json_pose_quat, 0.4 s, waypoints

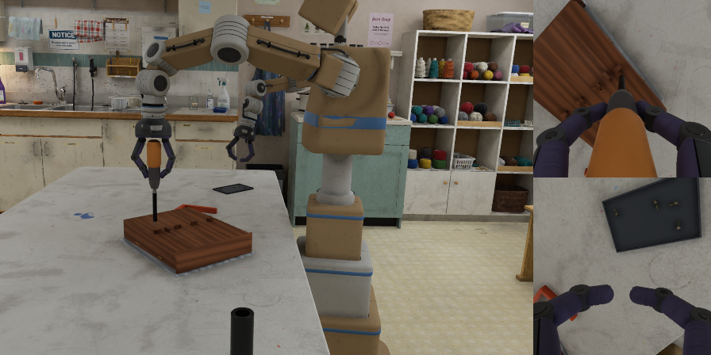R 394 -312 133, 19 24 -95, -80 -52 -29, 14, tips 0 -16 130, 0 15 131. L 495 370 227, 1 1 -100, 98 18 1, 23, tips 0 20 146, 0 -20 145. Base. Camera 57 1544 506, 11 -97 -23, -99 -12 3
{"right": {"position": [0.394, -0.312, 0.133], "rotation": [0.152, -0.871, 0.466, -0.028], "gripper": 0.014, "thumb": [0.000, -0.016, 0.130], "index": [0.000, 0.015, 0.131]}, "left": {"position": [0.495, 0.370, 0.227], "rotation": [0.001, 0.641, 0.768, 0.005], "gripper": 0.023, "thumb": [0.000, 0.020, 0.146], "index": [0.000, -0.020, 0.145]}, "base": [0.000, 0.000, 0.000]}

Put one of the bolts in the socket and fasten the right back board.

{"right": {"position": [0.406, -0.349, 0.135], "rotation": [0.078, -0.958, 0.273, -0.046]}, "left": {"position": [0.495, 0.370, 0.229], "rotation": [0.001, 0.641, 0.768, 0.004], "gripper": 0.009, "thumb": [0.000, -0.008, 0.132], "index": [0.000, 0.020, 0.122]}}
